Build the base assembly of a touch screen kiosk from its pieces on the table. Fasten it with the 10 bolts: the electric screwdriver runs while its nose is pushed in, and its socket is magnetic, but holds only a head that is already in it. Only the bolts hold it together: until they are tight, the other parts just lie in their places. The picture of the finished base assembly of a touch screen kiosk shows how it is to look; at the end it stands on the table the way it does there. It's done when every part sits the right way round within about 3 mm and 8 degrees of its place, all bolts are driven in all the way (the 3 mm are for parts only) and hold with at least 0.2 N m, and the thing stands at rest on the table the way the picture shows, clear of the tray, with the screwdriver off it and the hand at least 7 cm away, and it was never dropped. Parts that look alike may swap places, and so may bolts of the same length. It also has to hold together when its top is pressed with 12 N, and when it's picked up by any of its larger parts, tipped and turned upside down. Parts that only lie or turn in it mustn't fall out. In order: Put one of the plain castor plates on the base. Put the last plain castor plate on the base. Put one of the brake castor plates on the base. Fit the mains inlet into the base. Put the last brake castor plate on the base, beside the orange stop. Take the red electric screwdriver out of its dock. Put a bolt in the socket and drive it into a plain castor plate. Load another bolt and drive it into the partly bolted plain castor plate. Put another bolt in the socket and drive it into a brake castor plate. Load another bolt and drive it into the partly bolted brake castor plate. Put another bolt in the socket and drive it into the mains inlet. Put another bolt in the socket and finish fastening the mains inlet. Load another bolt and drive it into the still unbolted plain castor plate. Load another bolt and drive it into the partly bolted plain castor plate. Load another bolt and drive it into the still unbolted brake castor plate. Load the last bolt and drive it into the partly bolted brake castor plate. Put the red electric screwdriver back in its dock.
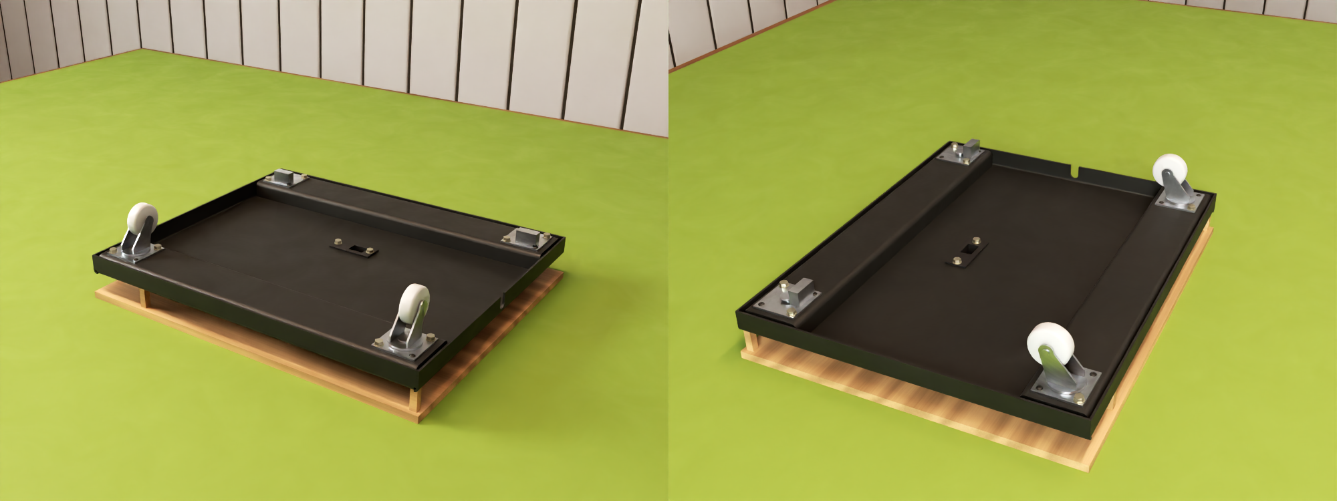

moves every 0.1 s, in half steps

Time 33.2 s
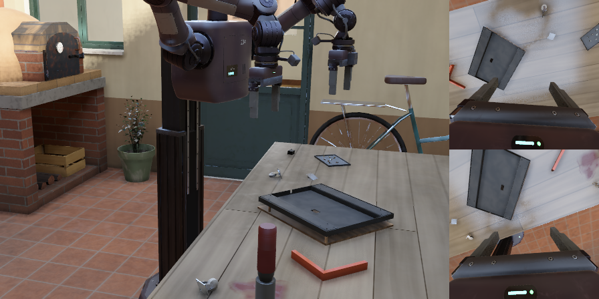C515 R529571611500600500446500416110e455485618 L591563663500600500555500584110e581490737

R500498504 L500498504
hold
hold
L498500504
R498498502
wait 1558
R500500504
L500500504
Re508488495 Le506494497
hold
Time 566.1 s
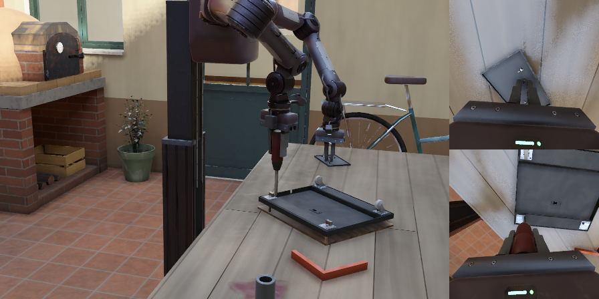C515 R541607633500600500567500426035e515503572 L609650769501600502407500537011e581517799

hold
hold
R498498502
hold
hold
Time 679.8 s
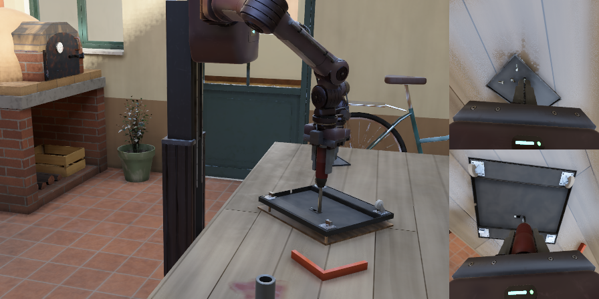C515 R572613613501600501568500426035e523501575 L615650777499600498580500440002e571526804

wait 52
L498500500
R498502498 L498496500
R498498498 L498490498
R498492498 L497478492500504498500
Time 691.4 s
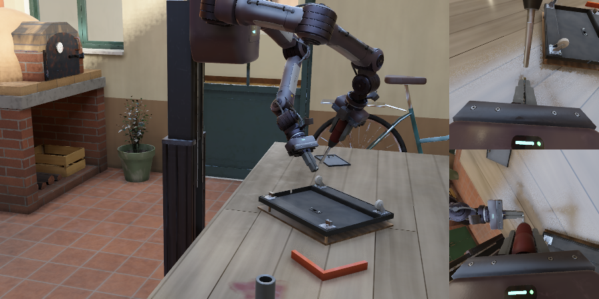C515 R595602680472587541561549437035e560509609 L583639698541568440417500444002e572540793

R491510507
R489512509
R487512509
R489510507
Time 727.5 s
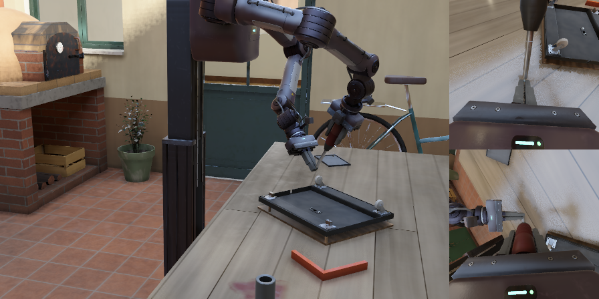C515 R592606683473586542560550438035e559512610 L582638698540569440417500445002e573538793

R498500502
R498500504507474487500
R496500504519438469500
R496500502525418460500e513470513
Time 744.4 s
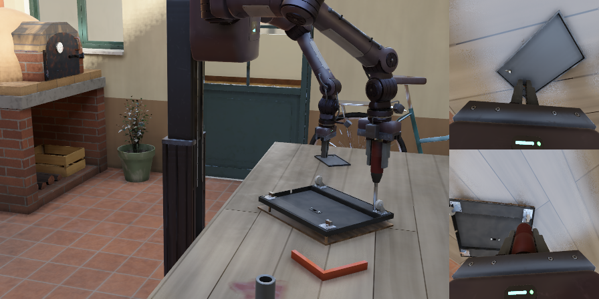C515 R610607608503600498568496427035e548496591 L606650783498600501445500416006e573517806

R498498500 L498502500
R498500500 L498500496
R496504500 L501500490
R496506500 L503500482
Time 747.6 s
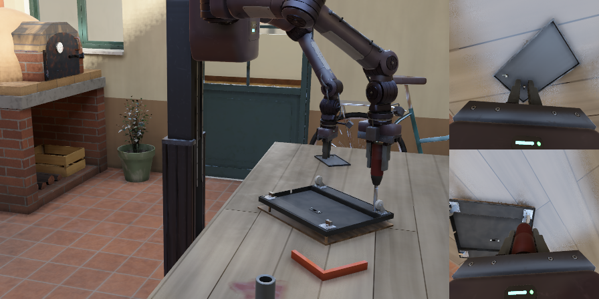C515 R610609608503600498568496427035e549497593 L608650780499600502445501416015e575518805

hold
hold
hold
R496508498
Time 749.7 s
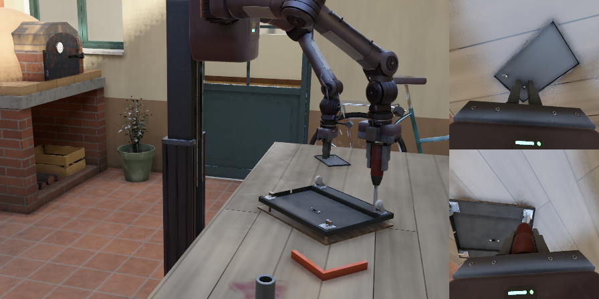C515 R610609608503600498568496427035e549498593 L608650780499600502445501416015e575518805

R496502498 L492500499500502500500
R496496500 L488500505500504500500
R494490499 L483500509500506502500
R494478501 L481500510500506502500
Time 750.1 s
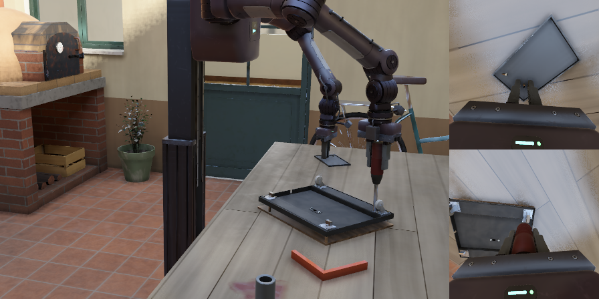C515 R610608608503600498568496427035e548497592 L607650781499600502443501418015e574517806

R494462501 L479500512500506500500
R494456503 L483502511
R494460503 L489504507502502500500
R498466502 L494504505502502502500
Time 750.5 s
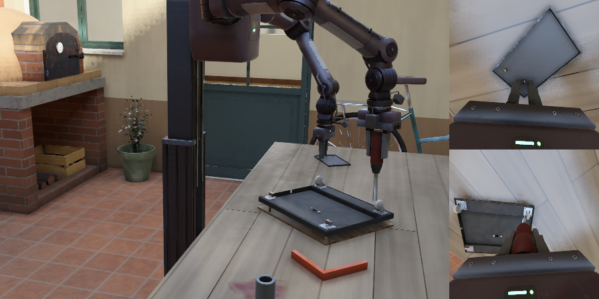C515 R609599609503600497568496427035e546493590 L605650782500600501441501419015e573517807

R500476502
R500486500
R498492502
hold
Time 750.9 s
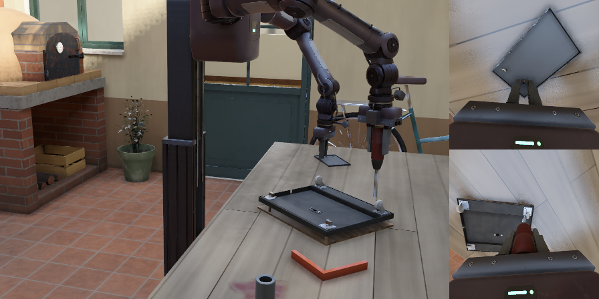C515 R610597609503600498568496427035e546491590 L605650782499600501441500420015e573517807

hold
hold
hold
hold
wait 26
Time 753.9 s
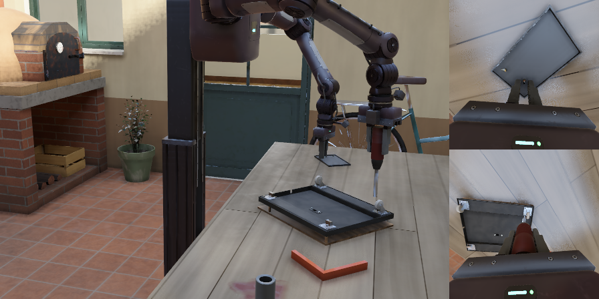C515 R609597609503600498568496427035e546491590 L605650782499600501441500420015e573517807

hold
hold
L494502505
hold
hold
L494504503502500500485
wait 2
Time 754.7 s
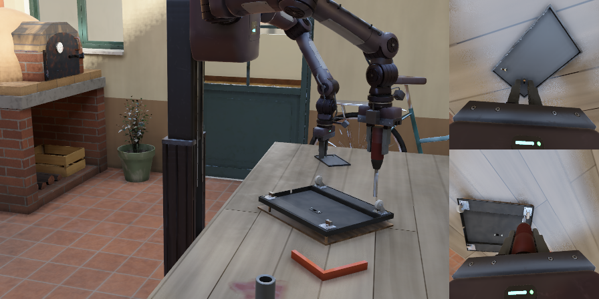C515 R609597609503600498568496427035e546491590 L604650782499600501441500420009e573517807

hold
hold
hold
hold
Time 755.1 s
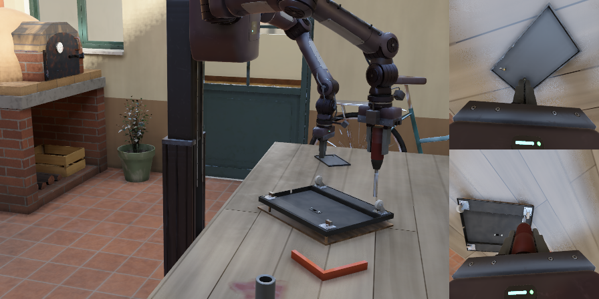C515 R609597609503600498568496427035e546491590 L604650782499600501441501420002e573517807

hold
hold
hold
hold
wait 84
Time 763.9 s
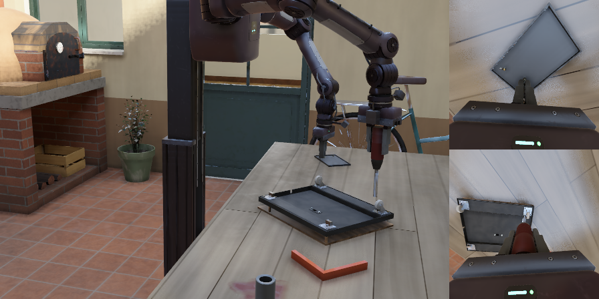C515 R609597609503600498568496427035e546491590 L604650782499600501440501420002e573517807

hold
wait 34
R497496510502500500500 L498498506
R494496522504500502500e509498511 L498492504
R489496535506500504500 L497480492498502498500e500488504
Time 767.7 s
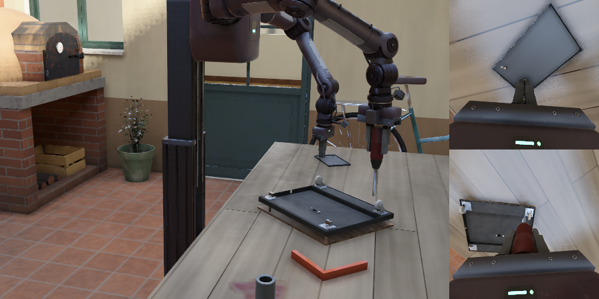C515 R609598611502600499568498427035e546491590 L604650783499600502441501420002e572517808

R486496547509500507500 L494472481496502496500
R483496559511500507500 L489470463493504491500
R480502567513500509500 L485474445487506489500
R484498577515500509500 L484478424483508485500
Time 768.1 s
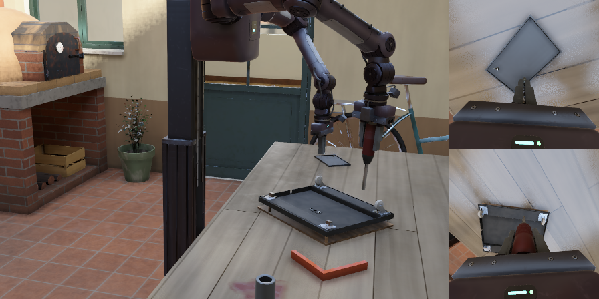C515 R606597624496600507568508427035e549492593 L602644775504600496438500421002e569513811

R481498581517500511500 L479490410481510482500
R481498583517500511500 L476494402480510480500
R481500583517500511500 L474494398478510480500
R481498583517500509500 L474492399478512480500
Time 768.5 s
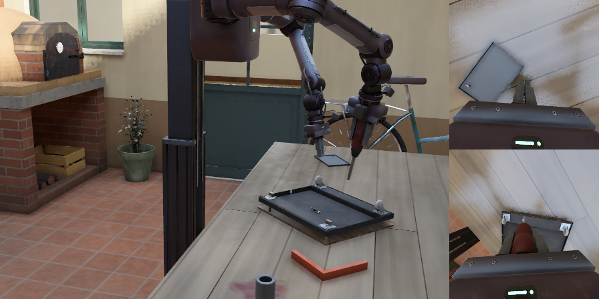C515 R603598643487597520567523429035e553496597 L598642754517597481432497427002e568515812

R481496581517500509500 L472494401480512478500e511522485
R481496583517500511500 L472494403480510478500
R483496583517500511500 L476492404478510480500
R483500579515500509500e519518532 L476492406478510480500
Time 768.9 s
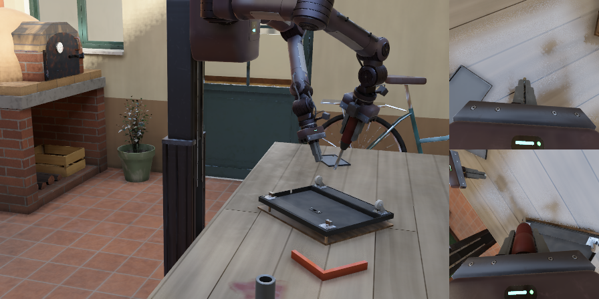C515 R599598661479593532564537433035e556500602 L592641733529589464426497433002e570521808

R482504575513500507500 L474494403478510480500
R483506563511500507500 L474494401480510478500
R486506551511500507500 L474492401480512478500
R491506537508500505500 L475492412481510482500e512550457
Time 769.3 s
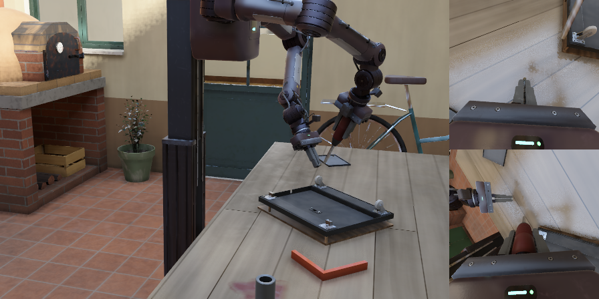C515 R596599676474588540561547437035e559505608 L587639711539576448420499439002e572531800

R490512527504500502500e509514517 L476494424483508485500
R491510515 L483494444489506487500
R493506507502500500500 L487496465493504491500
L492498481
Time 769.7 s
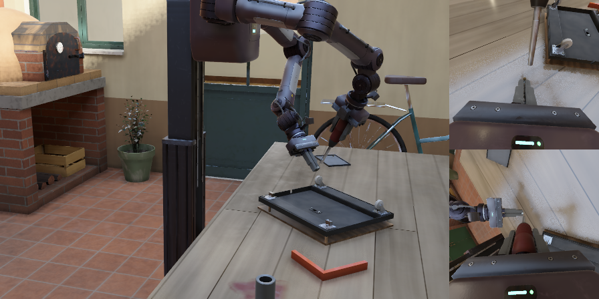C515 R595602680473587542561549437035e560507610 L584638699543567439418501443002e572539793

hold
R496498498
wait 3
L498498500
hold
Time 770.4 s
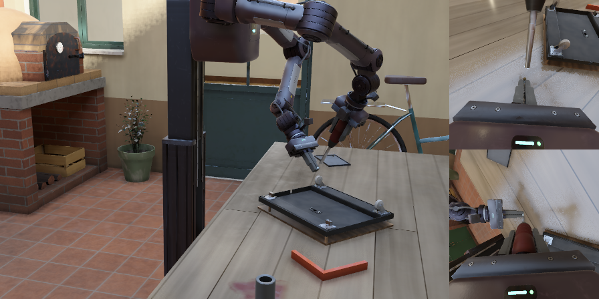C515 R595603680473587542561549438035e560508610 L583639698543567439418501443002e572540792

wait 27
R496498502
R495502508
R493508511
R491514511
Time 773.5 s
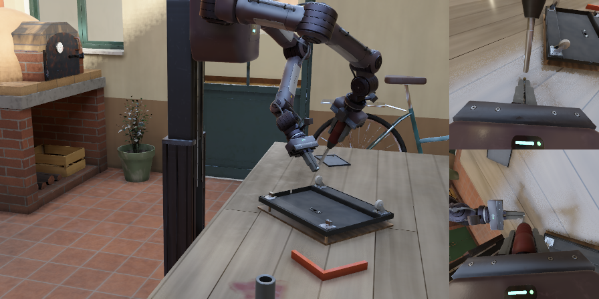C515 R594604682473587542561549438035e560509610 L583639698543567439418501443002e572540792

R491514509
R494508505
R494504503
R494502501
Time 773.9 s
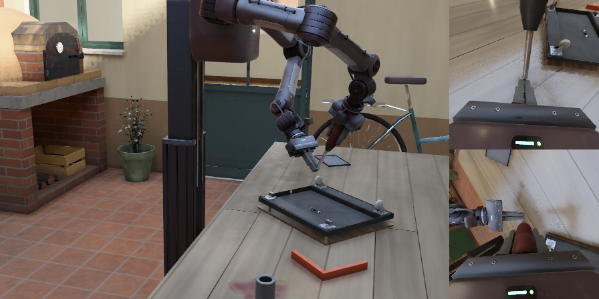C515 R593607683473587542561549438035e561511611 L583639698543567439418501443002e572540792

R496502500 L498498500
hold
R500498500
R498496502
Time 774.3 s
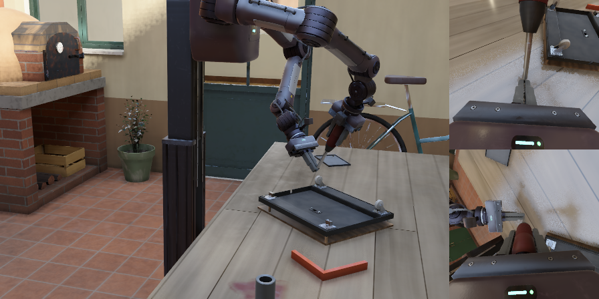C515 R593607684472587542561549438035e561511612 L583639698543567439418501443002e572540792

R496496502
R492496501
R492498497
R494500496
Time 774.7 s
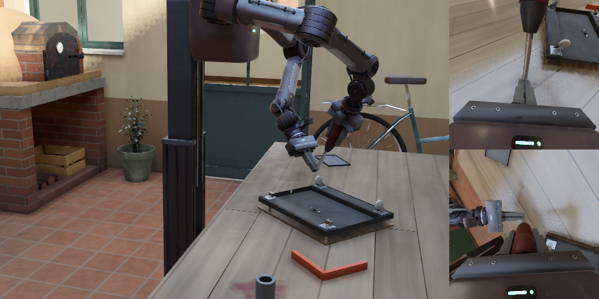C515 R593607684473587542561549437035e560511611 L583639698542567439417501443002e572539792

R498500496
R502500498
R502498500
R498496504
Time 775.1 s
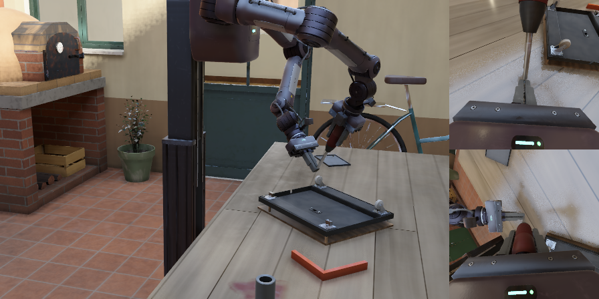C515 R594607684472586542560550438035e561511612 L584639698543567439418501443002e572540792

R494496503
R490496501
R490498497
R493500493
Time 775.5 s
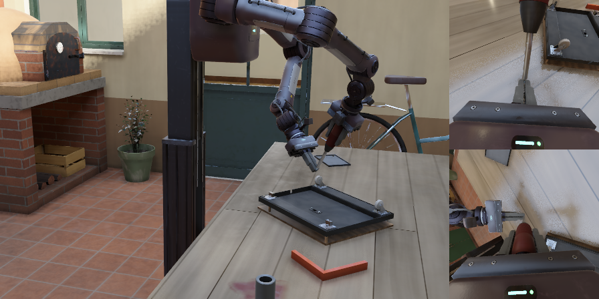C515 R593607684473587542561549437035e560511611 L583639698542567439417501444002e572539792

R497502494
R498500498
R498500502505482492500
R498500502516448475500e513480515
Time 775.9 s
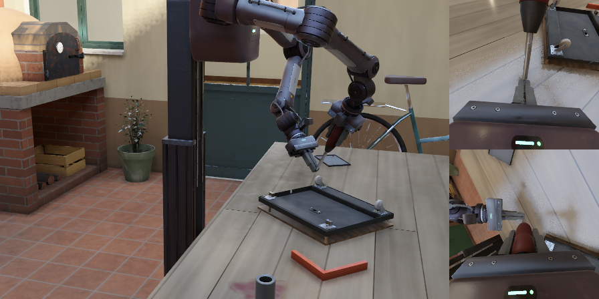C515 R593608683473586543569548446035e560511611 L583639699542567439418501443002e572540792

R496500502523422464500
R494500501526414458500
R494500499528412458500
R496498500528412458500
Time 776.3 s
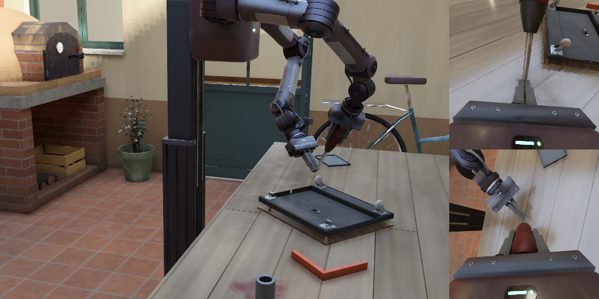C515 R593608684472586542596526511035e562505613 L583639699542567439418501443002e572539792

R494498499523430468500e511472517
R494496499511464485500
R496496500502490496500
hold
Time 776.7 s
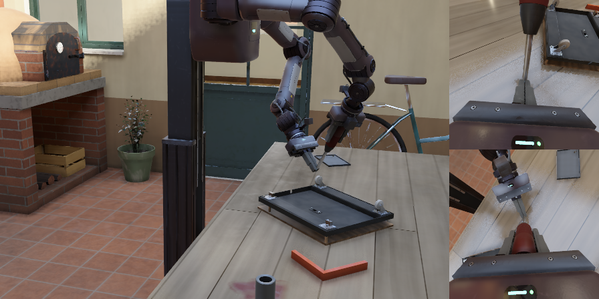C515 R593608684472586542593513535035e563501615 L583638698542567439417501443001e572539792

R496498500
hold
hold
hold
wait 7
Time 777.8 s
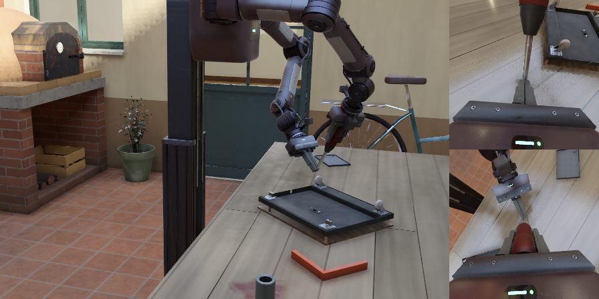C515 R593608684473586542593513535035e563501615 L583638698542567439418501443001e572539792

hold
hold
hold
hold
